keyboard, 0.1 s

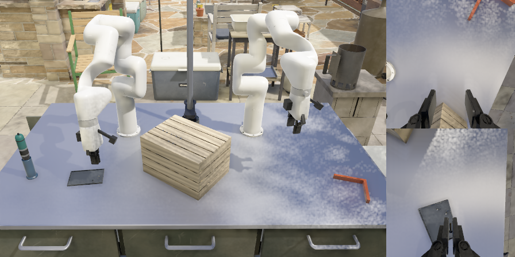R -406 851 1118, 7 98 -20, -13 -19 -97, 6. L 419 727 1183, 0 100 0, 18 0 -98, 50. Camera 976, 0 53 85, 100 0 0

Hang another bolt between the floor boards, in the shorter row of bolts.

R> d12 r9 w2 i1 q7 j2 x6
